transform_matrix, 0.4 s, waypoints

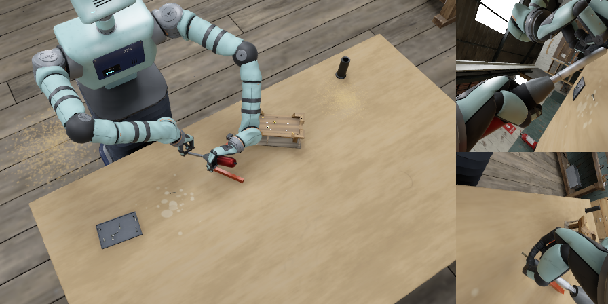R 446 77 60, 33 -13 -94, -34 91 -25, 0, tips 15 35 90, 16 46 91, 6 38 53. L 571 106 109, 33 -74 -58, 7 63 -77, 0, tips 12 -34 102, 17 -39 103, 5 -35 101. Base. Camera 1260 -231 1492, -44 27 -86, 51 86 0
right matrix: -0.880 -0.345 0.327 0.446 -0.404 0.906 -0.131 0.077 -0.251 -0.247 -0.936 0.060; gripper: 0.000; thumb: 0.015 0.035 0.090; index: 0.016 0.046 0.091; middle: 0.006 0.038 0.053
left matrix: -0.943 0.071 0.326 0.571 -0.210 0.633 -0.745 0.106 -0.259 -0.771 -0.582 0.109; gripper: 0.000; thumb: 0.012 -0.034 0.102; index: 0.017 -0.039 0.103; middle: 0.005 -0.035 0.101
base: 0.000 0.000 0.000

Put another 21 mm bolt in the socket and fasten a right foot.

right matrix: -0.889 -0.331 0.317 0.441 -0.414 0.878 -0.242 0.075 -0.198 -0.346 -0.917 0.058; thumb: 0.015 0.041 0.086; index: 0.017 0.041 0.089
left matrix: -0.942 0.070 0.328 0.571 -0.211 0.637 -0.742 0.106 -0.261 -0.768 -0.585 0.110; thumb: 0.013 -0.057 0.091; index: 0.016 -0.022 0.093; middle: 0.004 -0.032 0.100
